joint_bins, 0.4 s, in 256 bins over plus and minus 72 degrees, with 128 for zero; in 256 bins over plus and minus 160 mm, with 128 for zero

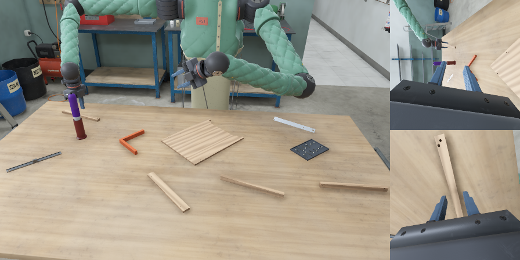R joints 75 94 -103 112 -101 63 -52, 505 -665 47, 0 0 -100, -96 29 0, 39. L joints 55 26 -53 103 108 -74 39, 677 -105 299, -37 -78 -50, 21 46 -86, 41. Torso joints 708. Base. Camera 1798 80 760, -85 -9 -53, -10 99 0

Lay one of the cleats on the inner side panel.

127 127 127 127 127 127 129 81 128 128 128 128 128 128 128 95 128 128 128 128
